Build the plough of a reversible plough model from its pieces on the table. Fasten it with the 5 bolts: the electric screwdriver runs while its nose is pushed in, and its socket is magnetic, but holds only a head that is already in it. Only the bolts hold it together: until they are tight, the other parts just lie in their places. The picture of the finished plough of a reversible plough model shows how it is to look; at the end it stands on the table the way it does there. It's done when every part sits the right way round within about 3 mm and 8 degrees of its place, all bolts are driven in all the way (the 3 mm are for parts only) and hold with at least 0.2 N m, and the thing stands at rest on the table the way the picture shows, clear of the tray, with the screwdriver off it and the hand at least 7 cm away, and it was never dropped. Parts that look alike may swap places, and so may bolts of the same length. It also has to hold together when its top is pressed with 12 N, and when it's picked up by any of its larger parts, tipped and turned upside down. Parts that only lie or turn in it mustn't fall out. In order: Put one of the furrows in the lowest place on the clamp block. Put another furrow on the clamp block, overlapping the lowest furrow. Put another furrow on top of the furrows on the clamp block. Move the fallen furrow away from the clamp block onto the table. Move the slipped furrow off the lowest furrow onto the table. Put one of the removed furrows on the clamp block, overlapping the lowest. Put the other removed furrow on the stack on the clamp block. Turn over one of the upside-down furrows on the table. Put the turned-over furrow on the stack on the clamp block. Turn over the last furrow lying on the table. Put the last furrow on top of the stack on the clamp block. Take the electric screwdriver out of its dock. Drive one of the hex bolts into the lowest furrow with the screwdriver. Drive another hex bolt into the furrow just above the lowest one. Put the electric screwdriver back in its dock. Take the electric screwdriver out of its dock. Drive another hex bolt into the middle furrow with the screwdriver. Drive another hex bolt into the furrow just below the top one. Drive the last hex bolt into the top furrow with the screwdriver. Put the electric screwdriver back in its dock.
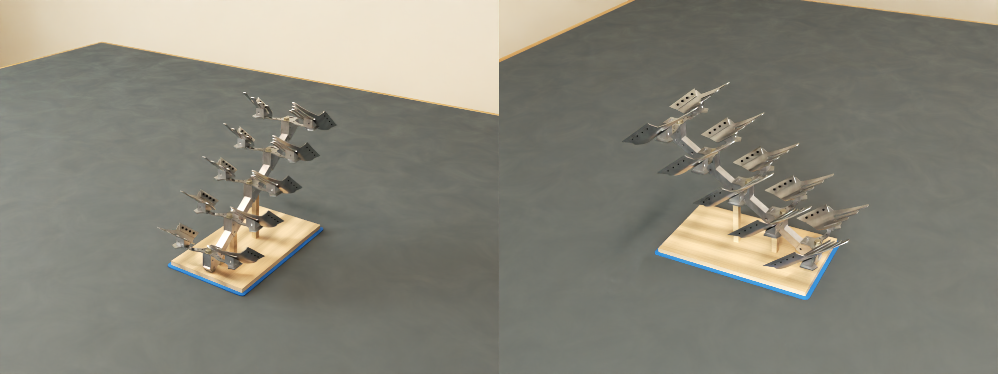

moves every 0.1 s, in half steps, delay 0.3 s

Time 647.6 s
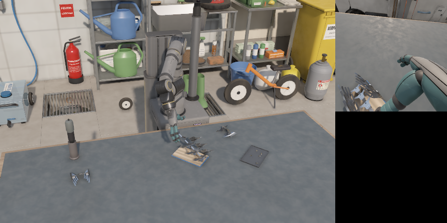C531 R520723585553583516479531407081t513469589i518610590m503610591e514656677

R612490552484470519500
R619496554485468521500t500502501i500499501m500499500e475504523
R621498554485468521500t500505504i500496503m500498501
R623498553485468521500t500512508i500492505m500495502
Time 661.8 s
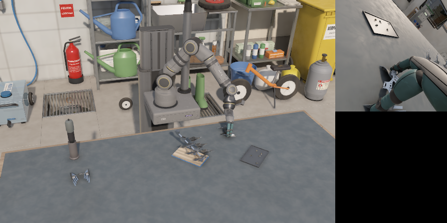C531 R586766646500600501485501401081t512492604i518586605m503586605e536667704

R498500499
R498500499t501500500
hold
hold
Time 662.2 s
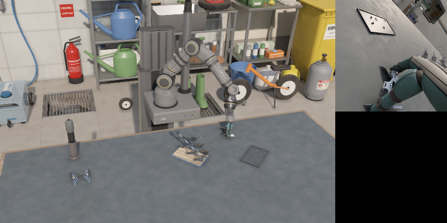C531 R586766646500600501480501402080t513493604i518586605m503586605e537668704

Rt501497499i500503499m500503500
Rt501491496i500509496m500510496
Rt500489495i500510495m500511495
Rt499492496m500507496
Rt499497498i500506496m500503499
Ri500505497
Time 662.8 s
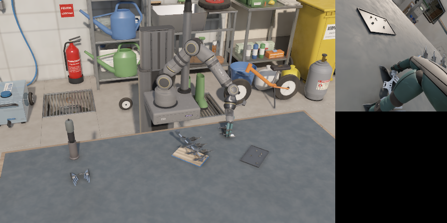C531 R586766646500600501480501402081t514488602i518590604m503592603e537668704

hold
Rm500499500
hold
hold
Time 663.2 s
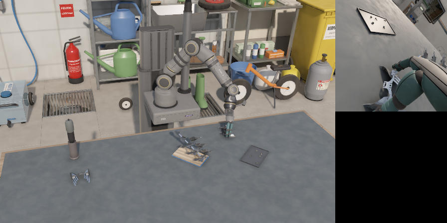C531 R586766646500600501480501402081t513483600i518593602m503597601e537668704

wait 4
R498498499i500503498
R498492499i500503498
R498482499i500503498
R499466498i500503498
R500452500i500503498
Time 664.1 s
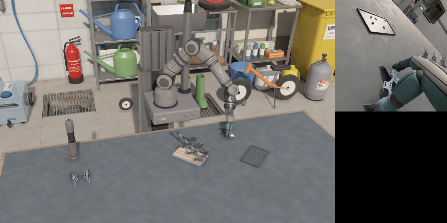C531 R586766646500600501480501402081t513483599i518594602m503596601e537668704

R500442500i500503498
R498438501i500503498
R498446499i501503498
R498460499i501504498
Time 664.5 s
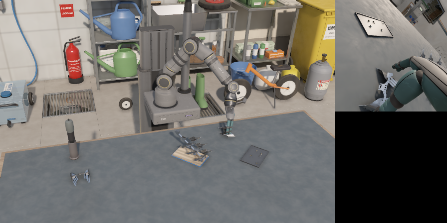C531 R586761646500600501480501402081t513483599i517594602m503596601e535666704

hold
R499490498
Ri500503498
Ri500502498
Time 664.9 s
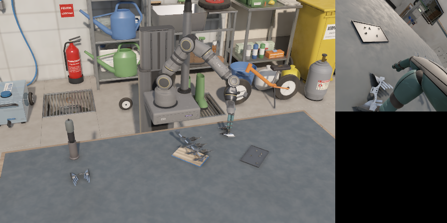C531 R586753646500600501480501402081t513483599i518594602m503596601e530664705

Ri500502498
Ri500503498
hold
R498498499
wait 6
Ri500503498
Ri500503498
Ri500503498
Ri500503498
Ri500503498
Ri500503498
Ri500503498
Ri500503498
Ri500503498
Ri500504498
hold
hold
Ri500502498
hold
hold
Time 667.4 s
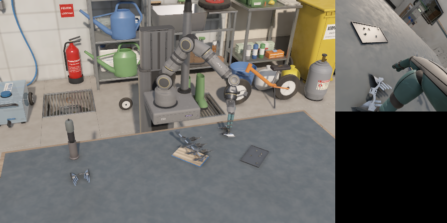C531 R586752646500600501480501402081t513483599i517595602m503596601e530663705

Ri501503498
hold
hold
Ri500503498
Rt500502501i500501499m500499501
Rt500504503i500498501m500496503
Rt500506503i500497501m500494503
Rt500505503i500497501m500494503
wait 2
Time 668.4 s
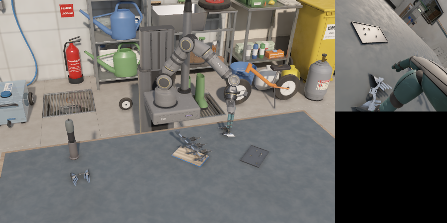C531 R586752646500600501480501402081t513485601i518591603m503594603e530663705

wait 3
R499494498
R499484498
R499468496
R503452495499496498500
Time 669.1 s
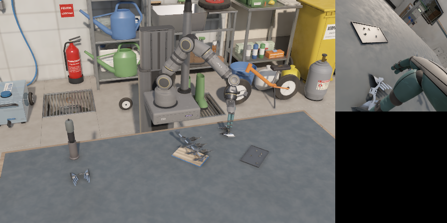C531 R586752646500600501480501402081t513489603i518589604m503589605e530663705

R508446492499490496500
R518446489498482494500
R526458482498474492500
R536474480497464490500
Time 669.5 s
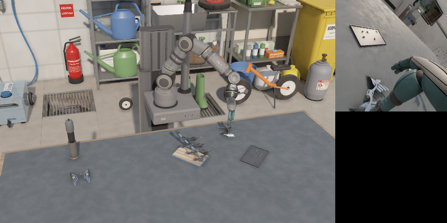C531 R587747645500600501481501402081t513489603i518589604m503589605e528663705

R541488476497458488500
R544496478494456487500
R544500479494454485500
R540502481492454486500
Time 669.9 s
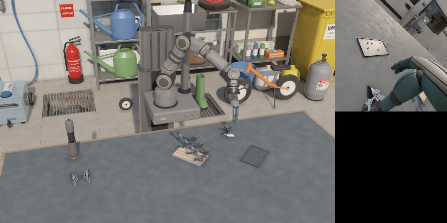C531 R591741643504600501495501400081t513489603i518589604m503589605e525661705

R537502485492454486500
R536500488492454486500
R535498490489454484500
R531498493489454484500
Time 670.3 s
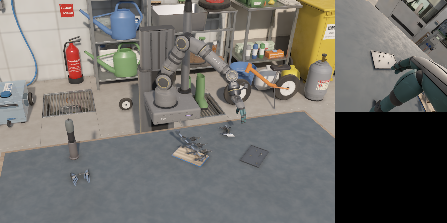C531 R599741640511599499520497402081t513489603i518589604m503589605e524661703

R528500496489454484500
R527498499487454485500
R523500502487456485500
R522500506486456485500t500503501i500497501m500497500
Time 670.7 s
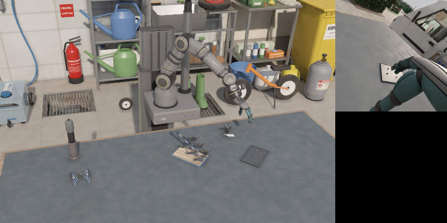C531 R605741638519598498543489411081t513489603i518589604m503589605e524661702

R519500509485456483500t500502501i500498501m500498500
R518500512485456483500t500503501i500498501m500499500
R516498514485456483500t500506501i500494501m500495500
R513498515485458483500
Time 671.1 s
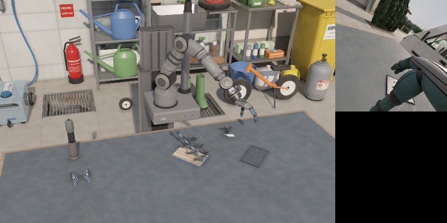C531 R610741639527596496563479425081t513490603i518588605m503588605e523661699

R509500518484458481500t500509500i500491500m500490500
R504500522484458480500t500511500i500490500m500488500
R500500523484460480500t500510500i500490500m500488500
R496502524484460480500t500511500i500490500m500488500
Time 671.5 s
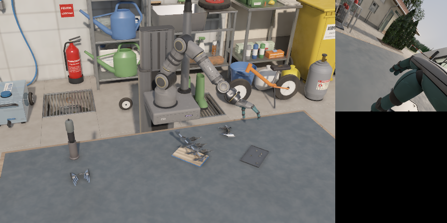C531 R613741641537593496576467444073t513497605i518581606m503583605e522662697

R494502524483462478500t500511500i500490500m500488500
R493502527483462478500t500510500i500490500m500488500
R492500529483462476500t500510500i500488500m500488500
R488500530481462476500t500510500i500486500m500488500
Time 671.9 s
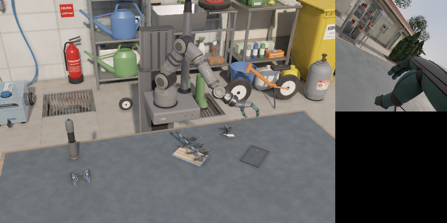C531 R614741645547588497582455465047t513509605i518569606m503568605e523662695

R484502531483466476500t500511500i500493500m500494500
R483500528485470477500i500493499m500494499
R486502523489476482500
R488500518492482488500t500505498i500494498
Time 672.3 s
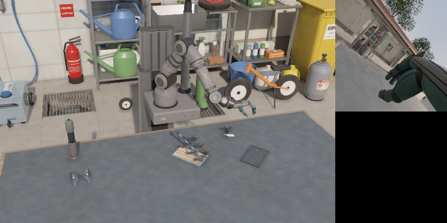C531 R613740650559581499580442488020t513521605i518554606m503553606e524664692

Rt501515494i499489496m500495498
R495500505497494497500t502523490i499485494m500492497
Rt502520491i499487495
R498500501499498498500t503514493i500490495
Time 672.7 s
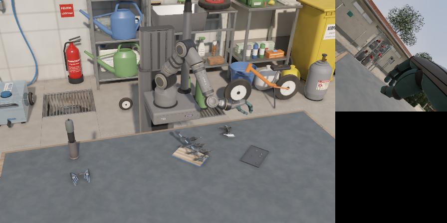C531 R611740654566575502575434502006t513530604i518547604m503549605e525665690

Rt501491504i501505502m500506503
R499498498
R499498498m500505502
hold
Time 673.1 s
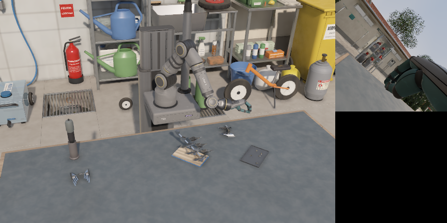C531 R611740655567575503574433504000t512539601i517544604m503544603e525665689

B500496500
B500484500
B500468500
B500454500
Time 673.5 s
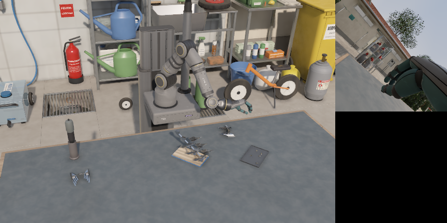C531 R611740655567574503574433504007t513530605i517549606m503549605e525665689

B500446501
B500444501
B500449500
B500460500
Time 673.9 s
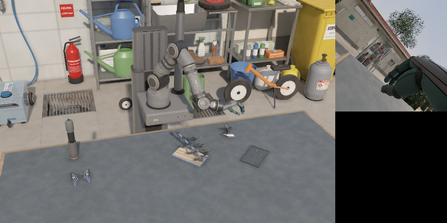C531 R597740651567574503574433504007t513530605i517549606m503549605e514665686

B500475500
hold
hold
hold
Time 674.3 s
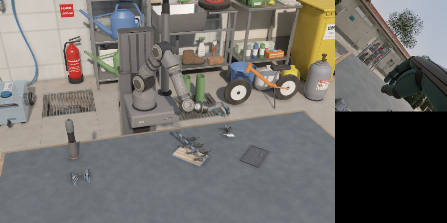C531 R579740646567574503574433504007t513530605i517549606m503549605e495665681

hold
hold
hold
hold
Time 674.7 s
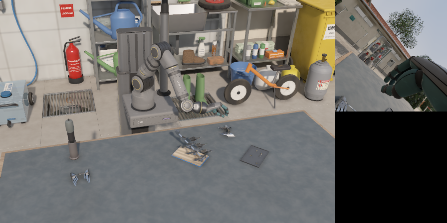C531 R578740646567574503574433504007t513530605i517549606m503549605e492665680

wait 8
R498508499
R498518499
R498538499
R499556498
R499572498
R498576501
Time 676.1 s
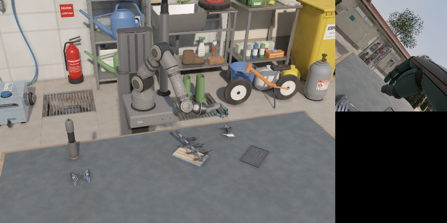C531 R578742646567574503574433504007t513530605i517549606m503549605e493666680

R496564501
R496548501
R498528499
hold
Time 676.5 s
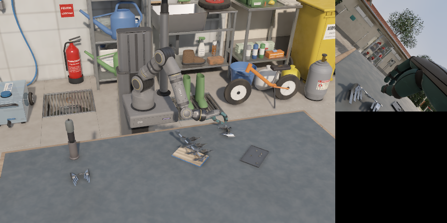C531 R578753646567574503574433504007t513530605i517549606m503549605e497671675

hold
hold
hold
hold
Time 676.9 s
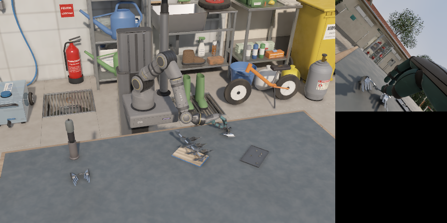C531 R578758646567574503574433504007t513530605i517549606m503549605e500674672

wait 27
R500500500
R504502501
R511506501
R517510502
R521514502
R525516501
R525516499
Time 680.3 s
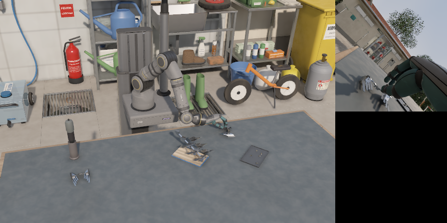C531 R579758646567574503574433504007t513530605i517549606m503549605e501675672

R521516500
R518516499
R516514500
R515512500
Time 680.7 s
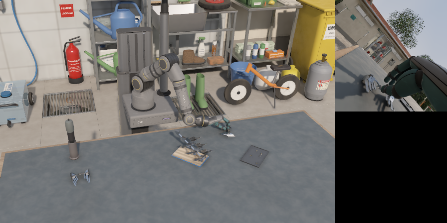C531 R583761646567574503574433504007t513530605i517549606m503549605e503677671

R510508499
R506504500
hold
R500500500
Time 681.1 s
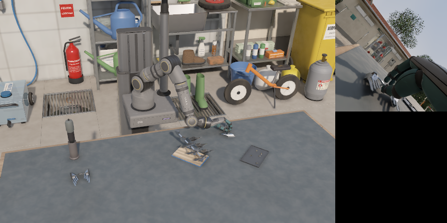C531 R586763646567574503574433504007t513530605i517549606m503549605e505680670

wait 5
Rt500506500i500494500m500495500
hold
R498498499t500507500i500494500m500495500
Rt500503499m500499500
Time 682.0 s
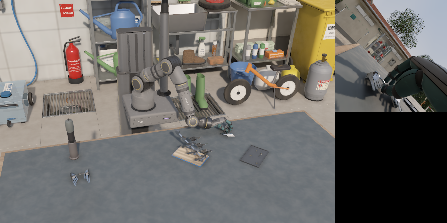C531 R586764646567574503574433504007t513530605i517549606m503549605e506681670

Rt501508497i500494498m500498499
Rt501512494i499491496m501497497
Rt501513495i499491496m501496498
Rt501514495
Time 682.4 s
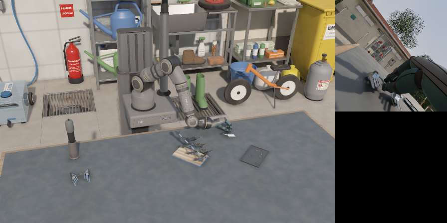C531 R586764646567574503574433504000t513534605i518544606m503545606e505680670

Ri500492497
hold
hold
hold
Rt502513495
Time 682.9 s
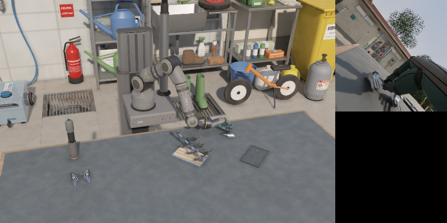C531 R586764646567574503574433504000t512536604i518541605m504543604e505680670

hold
hold
hold
hold
hold
hold
hold
hold
hold
Rt502513494
hold
hold
Rt502513495m500497499
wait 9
Rt503513495
Ri498491496m500497498
hold
hold
Rm500498499
hold
hold
hold
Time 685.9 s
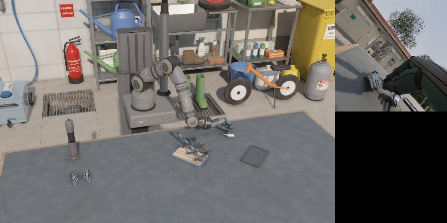C531 R586764646567574503574433504000t514536604i519542605m504542604e505680670

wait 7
R500494500
R500488500
R498476501
R496464501t502513495
R498448501m500497498
R500432500
R501422496501502502500m500496498
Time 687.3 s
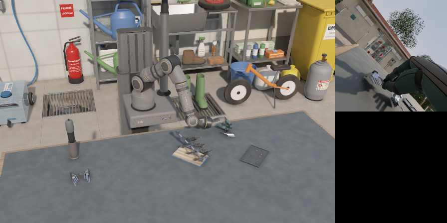C531 R586763646567574503574433504000t514536604i519542605m504542604e505680671

R502416491501504502500
R505422480504512505500
R509434466508518506500
R514454453511526509500
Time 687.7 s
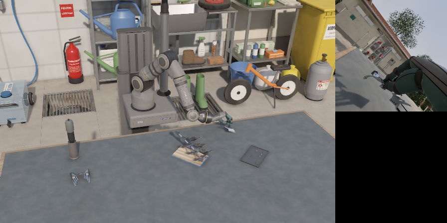C531 R586753646567575503574433504000t514537604i519542605m504543605e501674674

R517472441516534512500
R517486433518540514500
R514492432521542515500e507500509
R511496435523542514500
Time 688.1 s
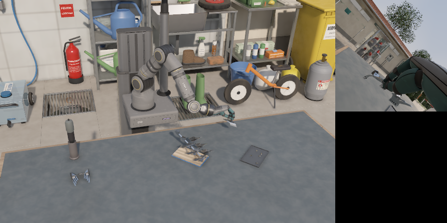C531 R588743642564577500577436496000t514537604i519542605m504543605e496668678

R508496438525542514500m500495497
R504498441524542512500
R503498445526542511500
R501498450526540511500
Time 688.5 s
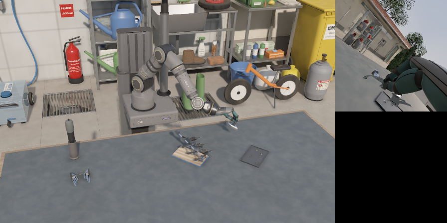C531 R590741632557582496578444472000t514537604i519542605m504543605e497668679

R498498455528538511500
R495496458528538511500
R496496464530536510500
R495496468530536510500
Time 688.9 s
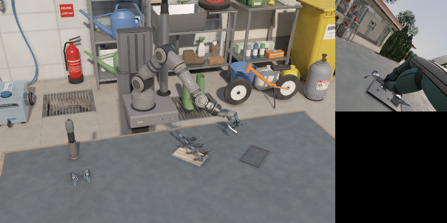C531 R591742623551586496572455448000t514537604i519542605m504543604e497669679

R493496473529536508500
R492496477531536508500
R491496484531534508500t501512495
R490498488533534507500
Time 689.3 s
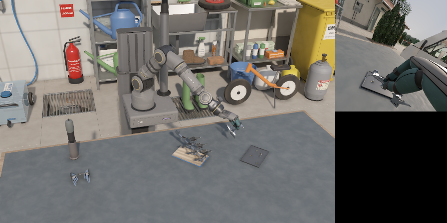C531 R590742617545589500562469428000t514537604i519542605m504543604e496669676

R490496493535532507500
R489498499536532509500
R490498503538532508500
R490498509538530508500
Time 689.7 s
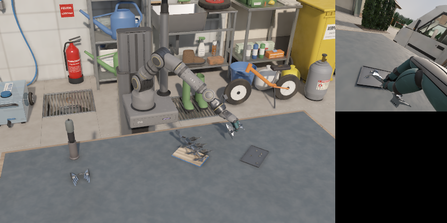C531 R589742614542591507548485413000t514537604i519542605m504543604e493671671

R491500513538530508500
R491498519538528508500
R491500521540528508500
R493498527540526508500e504514484
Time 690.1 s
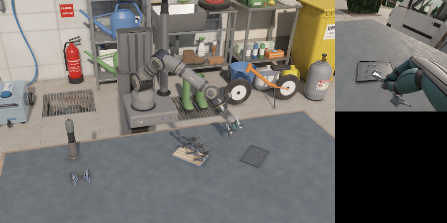C531 R587742615540590518532505405000t514537604i519542605m504543604e493673668

R493498529540526508500
R495498533540524508500
R497500534542524509500
R498500538542522509500
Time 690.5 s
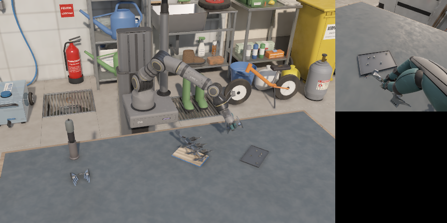C531 R586742618540586531516526405000t514537604i519542605m504543604e493674666

R497500542542520509500
R496500545542520509500
R494502547544518509500
R495502549544518511500
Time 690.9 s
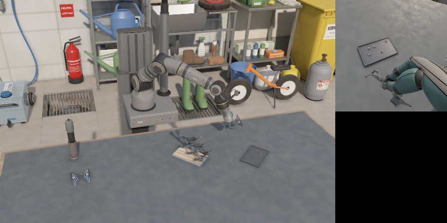C531 R586742624541580544502547412000t514537604i519542605m504543604e495677664

R494502552546516510500
R494500554547514512500
R495502555547512512500
R495508551544510511500
